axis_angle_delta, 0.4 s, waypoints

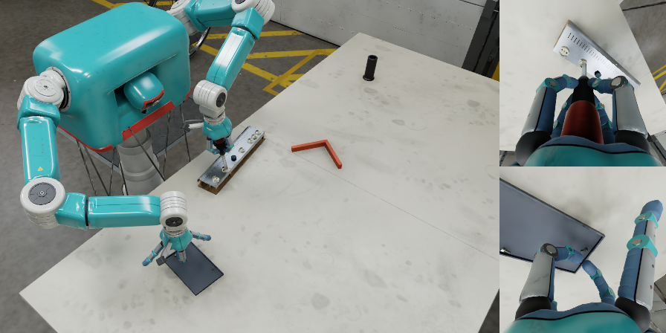R 474 -248 23, -13 6 -99, -90 40 14, 5, tips 0 -9 111, 92 0 112, 0 9 111, -92 0 112. L 380 48 155, -3 18 -98, -100 0 3, 22, tips 0 19 121, 18 0 122, 0 -17 121, -18 0 121. Base. Camera 1098 -713 1091, -45 56 -70, 78 63 0

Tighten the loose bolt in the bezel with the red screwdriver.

right position: 0.1 0.0 -0.1; rotation: 0.23 0.97 0.10 0.1; gripper: 0.5; thumb: 0.0 0.0 -0.1; index: 0.4 0.0 -0.4; middle: 0.0 0.1 -0.1; ring: -0.4 0.0 -0.4
left position: 0.3 -2.0 -0.8; rotation: 0.99 0.12 -0.02 10.5; gripper: 0.8; thumb: -0.1 -2.2 -1.4; index: -3.1 0.3 -2.3; middle: -0.4 3.0 -2.2; ring: 3.1 0.3 -2.1
base: -0.1 0.0 0.0
